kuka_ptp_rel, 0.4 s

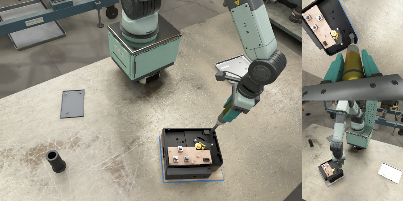R joints 0 38 8 97 -10 51 -28, 490 8 220, -8 -6 -99, -65 76 1, 42. Camera 662 -489 829, -46 40 -80, 57 82 8

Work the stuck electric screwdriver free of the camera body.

GRIP(2.2)
